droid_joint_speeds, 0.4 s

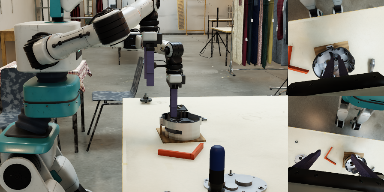R joints 110 40 -86 108 -70 101 -110, 401 -158 268, 0 0 -100, 0 100 0, 128. L joints 89 15 -93 77 -91 87 -118, 513 51 89, 0 0 -100, 0 100 0, 16. Torso joints 310. Base. Camera 318 -1601 519, 4 98 -21, 100 -5 -1

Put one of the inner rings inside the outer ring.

[0.00, 0.00, 0.00, 0.00, 0.00, 0.00, 0.00, 0.00, -0.09, -0.01, -0.05, -0.02, -0.06, -0.09, 0.00, 0.93, 0.000, 0.000, 0.000, 0.000]
